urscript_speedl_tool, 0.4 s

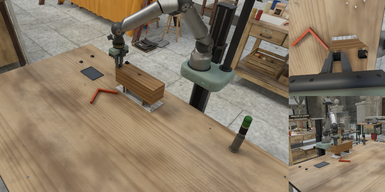R -113 683 1086, 0 100 0, 70 0 72, 19. Base. Camera 1620, 4 65 76, 100 -6 0

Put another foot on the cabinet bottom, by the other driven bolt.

speedl(in_tool([0.000, 0.000, 0.003, 0.00, 0.00, 0.00]), a=5)
rq_move(177)
set_base([0.000, 0.000, 0.000])
